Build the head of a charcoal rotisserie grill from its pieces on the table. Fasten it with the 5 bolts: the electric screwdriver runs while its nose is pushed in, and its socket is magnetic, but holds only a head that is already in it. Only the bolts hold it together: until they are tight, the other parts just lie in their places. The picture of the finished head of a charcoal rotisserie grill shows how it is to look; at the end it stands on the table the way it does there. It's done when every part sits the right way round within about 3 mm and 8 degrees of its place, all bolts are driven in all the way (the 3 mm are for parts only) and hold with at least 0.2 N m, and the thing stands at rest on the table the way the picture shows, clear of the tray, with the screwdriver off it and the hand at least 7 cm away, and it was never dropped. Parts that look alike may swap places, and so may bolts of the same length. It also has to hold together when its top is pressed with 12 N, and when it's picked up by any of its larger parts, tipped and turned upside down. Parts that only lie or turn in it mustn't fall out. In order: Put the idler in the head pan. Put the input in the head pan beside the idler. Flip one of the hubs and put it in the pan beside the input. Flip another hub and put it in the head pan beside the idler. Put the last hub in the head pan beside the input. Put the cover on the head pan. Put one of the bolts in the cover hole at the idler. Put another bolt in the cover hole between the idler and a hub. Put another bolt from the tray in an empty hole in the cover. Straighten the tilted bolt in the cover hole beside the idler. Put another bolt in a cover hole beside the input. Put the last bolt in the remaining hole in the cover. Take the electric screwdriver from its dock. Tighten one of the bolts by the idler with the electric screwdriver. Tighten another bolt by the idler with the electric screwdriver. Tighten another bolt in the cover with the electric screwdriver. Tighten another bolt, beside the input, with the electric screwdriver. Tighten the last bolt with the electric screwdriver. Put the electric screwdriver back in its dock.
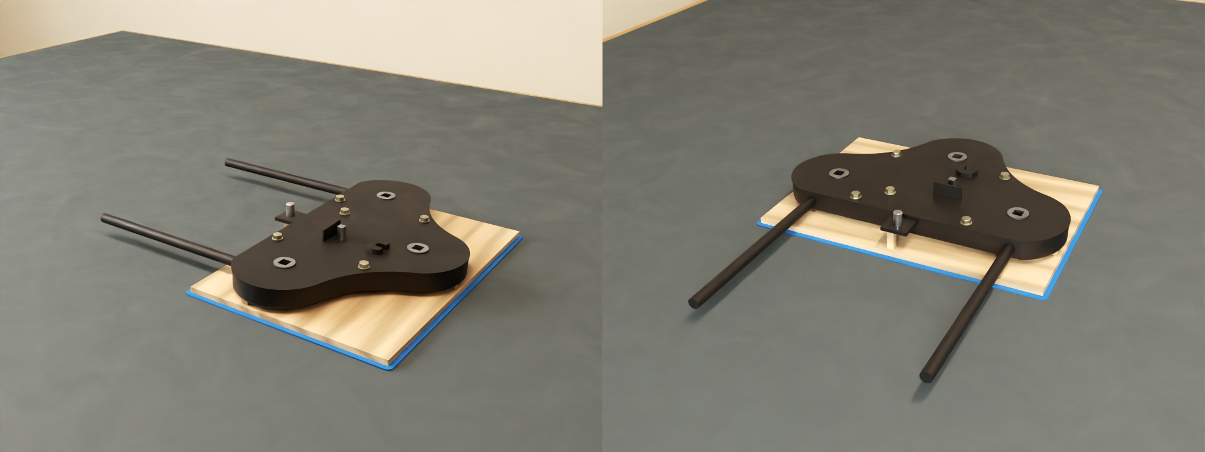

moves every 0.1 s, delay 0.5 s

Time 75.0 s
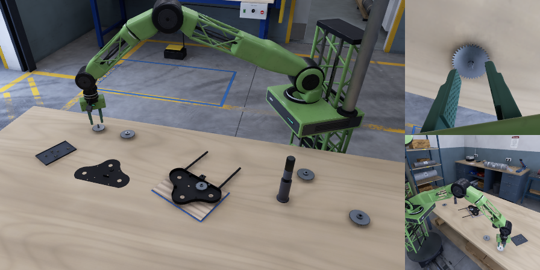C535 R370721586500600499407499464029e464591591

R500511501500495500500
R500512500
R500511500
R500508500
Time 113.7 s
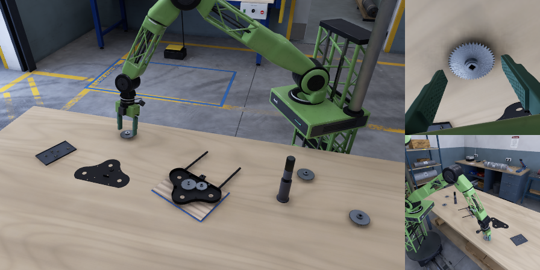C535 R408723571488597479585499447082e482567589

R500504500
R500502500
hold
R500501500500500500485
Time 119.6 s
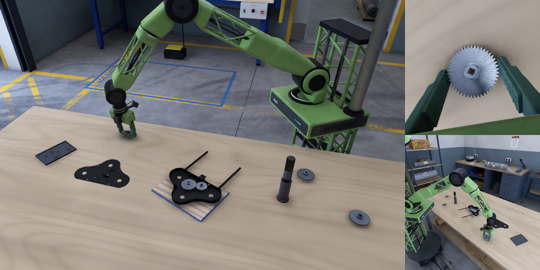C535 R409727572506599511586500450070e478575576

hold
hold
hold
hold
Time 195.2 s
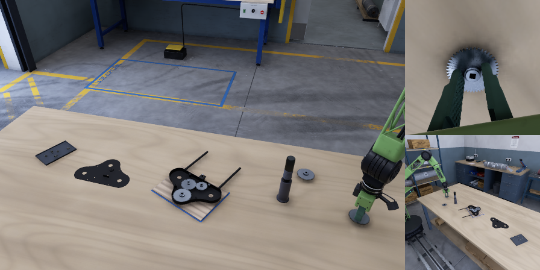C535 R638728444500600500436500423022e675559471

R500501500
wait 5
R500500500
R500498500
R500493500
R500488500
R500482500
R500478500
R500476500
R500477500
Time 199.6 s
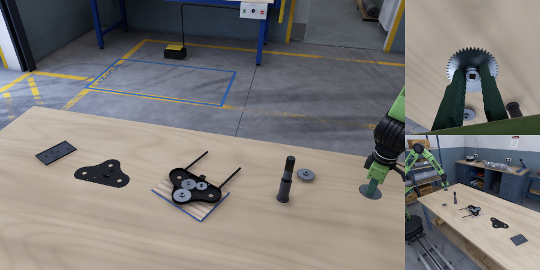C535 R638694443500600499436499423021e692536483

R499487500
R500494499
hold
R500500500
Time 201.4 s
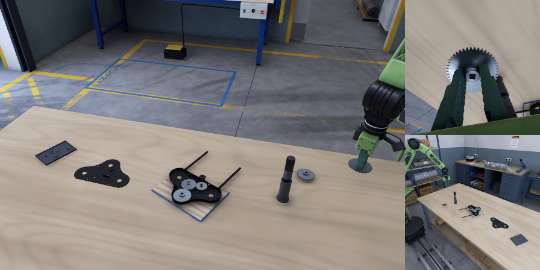C535 R621671448500600500436500423021e688525495

B540466500
B534471500
B527477500
B519484500
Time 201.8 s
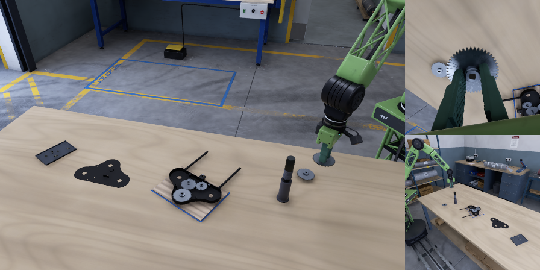C535 R594671456500600499436499423021e662525503

B510492500
hold
hold
hold
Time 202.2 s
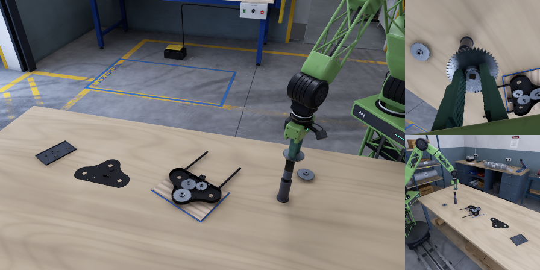C535 R572671462500600499436500423021e639525509

hold
hold
hold
hold
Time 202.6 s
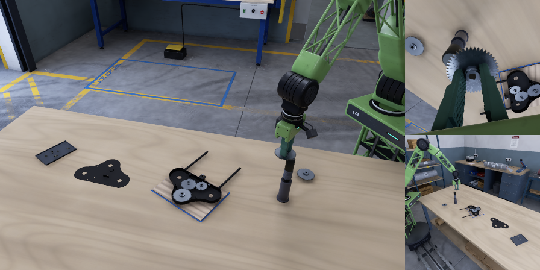C535 R568671463500600499436499423021e632525511

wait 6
R498500500500501500500
R493500501500502500500
R485501502500505500500
R476502503500509499500
R466502503500513499500
R459502504500515499500
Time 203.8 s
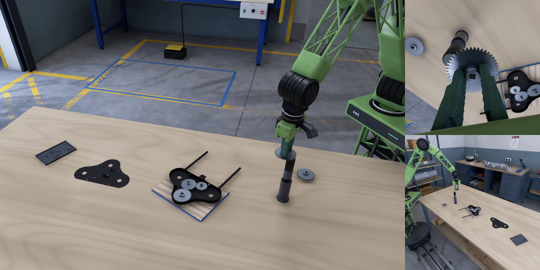C535 R568671463500600500436500423021e632525511

R456504505500516498500
R454505505500517498500
R455508505500518498500
R459515505500518498500
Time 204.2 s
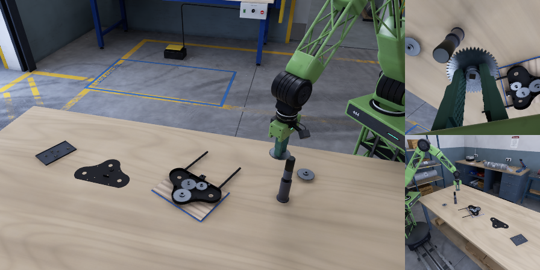C535 R560672464501600500428500431021e625529511

R464525505499518498500
R469533503499518497500
R473538502499518497500
R475542502498518497500
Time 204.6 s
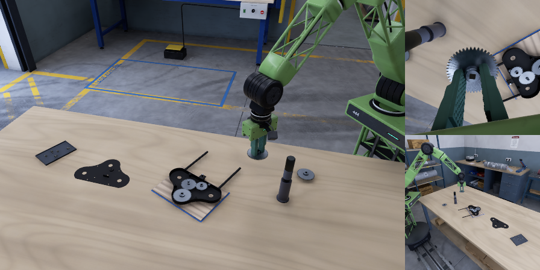C535 R542673466504600499415503448021e615536512

R477542502498518497500
R477542501498518497500
R478541500497517497500
R480539501497516498500
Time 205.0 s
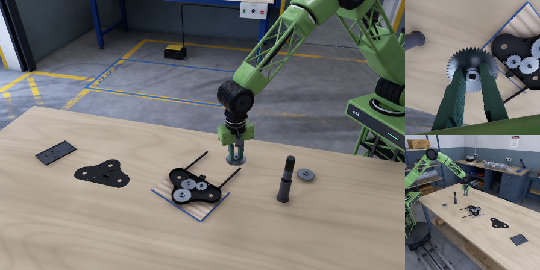C535 R526683468508600497404507474021e601548512

R483535502497515498500
R488529500498512498500
R492521500498509499500
R496513499499506500500
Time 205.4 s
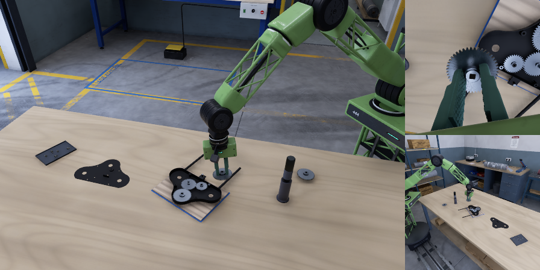C535 R516702469512599492401512501021e587564511

R499506500
R500502500500501500500
hold
hold
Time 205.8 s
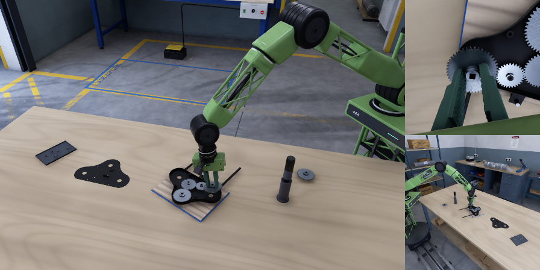C535 R508719469513598485404517524021e577579512

hold
R500499500
hold
hold
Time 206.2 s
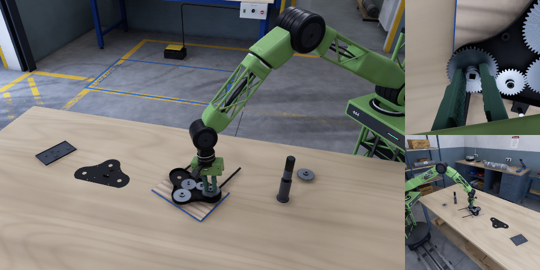C535 R507721469512598484405517528021e576581512

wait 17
R500500500
R501502499
R501504499
R501506499500500499500
R501507501
R500505502
R499502503
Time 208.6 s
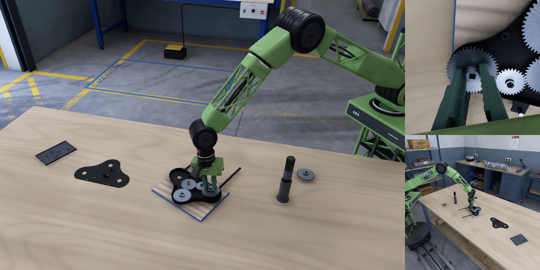C535 R507722469513598484405517528021e576581512

hold
R499500502
hold
hold
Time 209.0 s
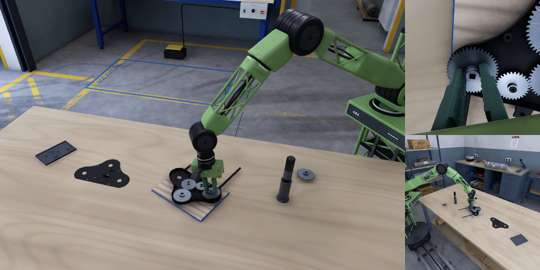C535 R508724469513598484406518528021e575582512

hold
hold
hold
hold
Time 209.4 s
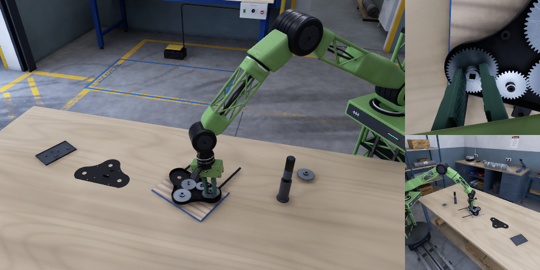C535 R507725470513598484406518528021e575583513

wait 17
R500500500502500500500
R500501500504500500500
R500501500508500500500
R500501501511500500500
R501502501512499500500
R500502501512499500500
R499501500510500501500
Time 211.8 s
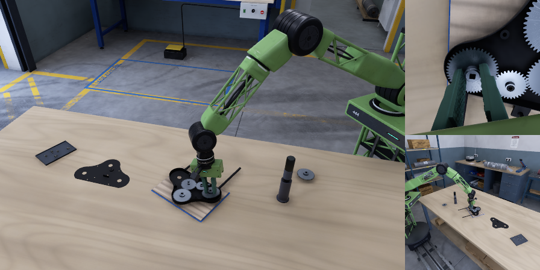C535 R507725470513598486406517528021e575583511

R499502500507500502500
R499501499
R499501499
R499501499499500501500
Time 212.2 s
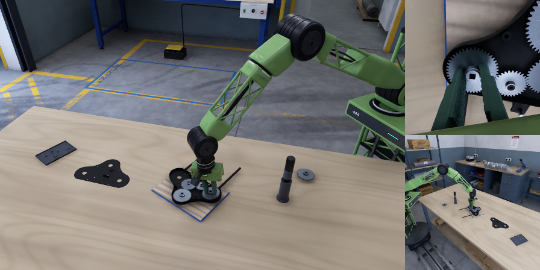C535 R508726470514599499406514530021e576585507

R499502499498500502500
R499502499497500503500
R499502499497500504500
R499501499497500504500
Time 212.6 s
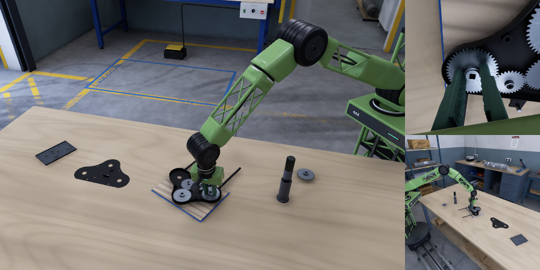C535 R507726470512599510405509531021e576588503

R499501499496500504500
R499501499496500504500
R499501500497500504500
R500501500498500503500
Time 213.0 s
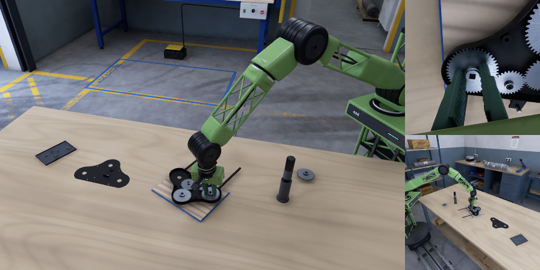C535 R507726470509599507405506531021e577585504

R500502500498500502500
hold
hold
hold
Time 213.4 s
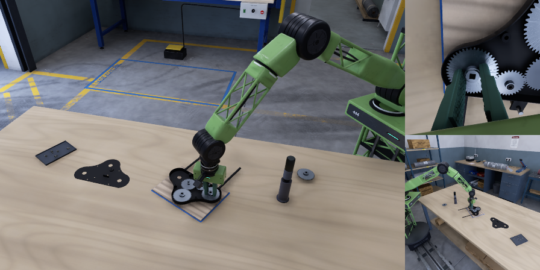C535 R507726470504600502405503530021e578583505

hold
hold
hold
hold
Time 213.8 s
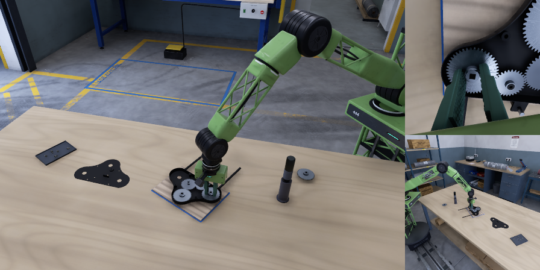C535 R507726470500600500405501530021e579581506

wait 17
R501502500500500500515
R501502500500500500508
hold
hold
hold
R500501500
R500500500
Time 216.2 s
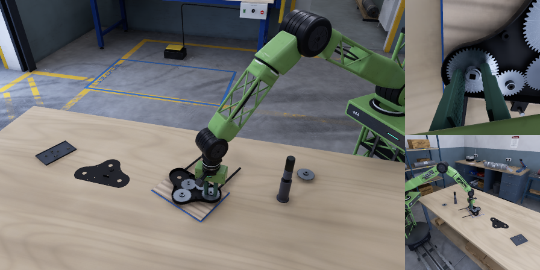C535 R507726470500600500405500530036e579581506

R500496500
R500490500
R500483500
R500479500500500500521
R500478500
R500480500
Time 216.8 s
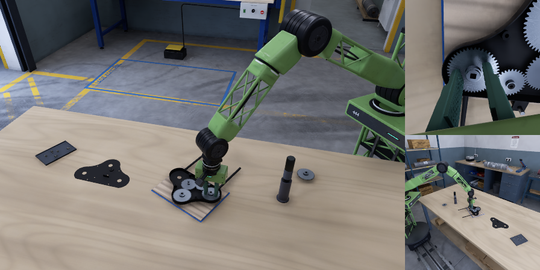C535 R507726470500600500405500530029e579581506

R500485500
R500490500
R500496500
hold
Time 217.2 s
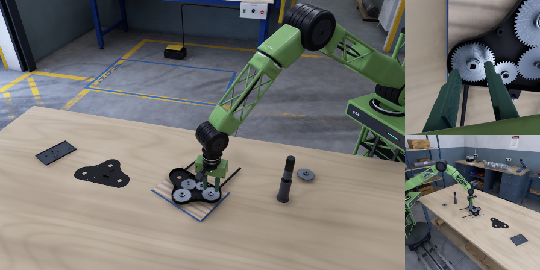C535 R507717470500600500405500530049e582575507

R500500500
hold
hold
hold
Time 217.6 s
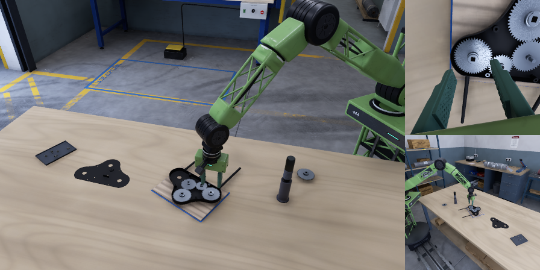C535 R507712470500600500405500530050e583572508

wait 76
R502500503500497500500
R506501508500494500500
R512501517500489501500
R516501526500483501500
R521501534500477500500
R525503540500473499500
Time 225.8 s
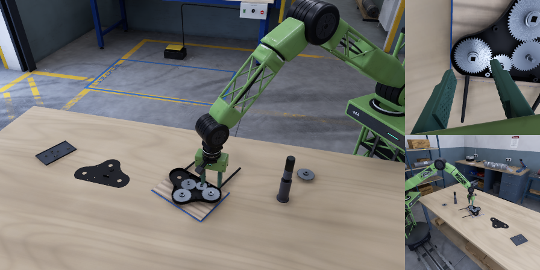C535 R507712470501600500404501528050e583572508

R528502542500472500500
R528501542500472500500
R528501542500472500500
R528502541500472499500
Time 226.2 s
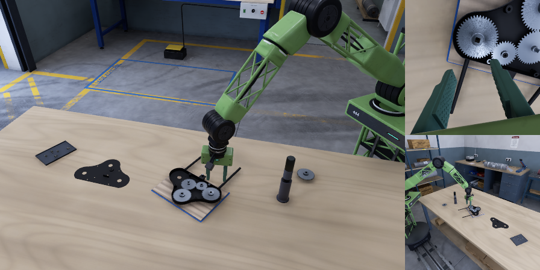C535 R514713481499600500400499504050e586565514

R525502537500475499500
R521502530501479500500
R514501522501485500500
R509501513500491499500
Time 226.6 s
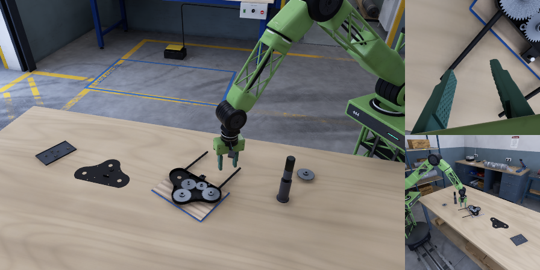C535 R525714497499600499406499466050e588558521

R504502506500496499500
R501500502
hold
hold
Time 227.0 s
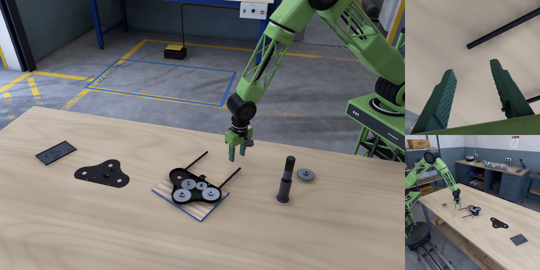C535 R535715512499600499424499436050e590552530

hold
hold
B498502500
B493506499
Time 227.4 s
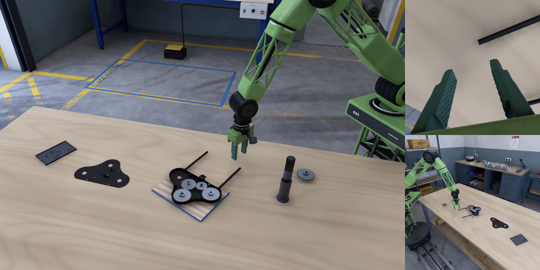C535 R537715515500600499427499431050e590551532

B484513497
B475521496
B468528495
B461532494
B455535492
B452539492
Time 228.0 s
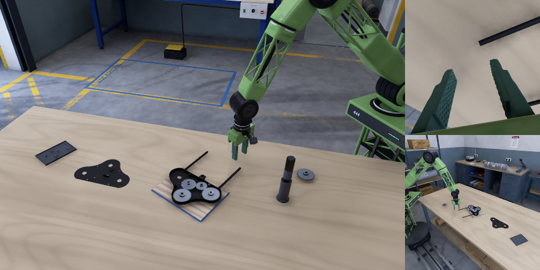C535 R538715515500600499427500431050e592551532

B451541492
B450540492
B451538492
B454535492
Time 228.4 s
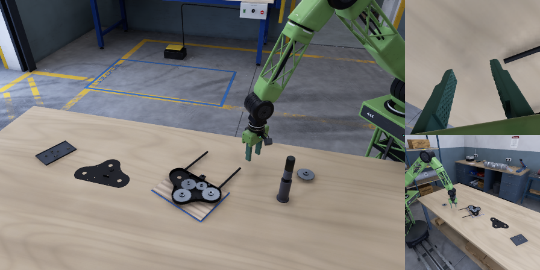C535 R554715513500600499426500433050e608551529

B458531493
B464527494
B472522495
B480515497
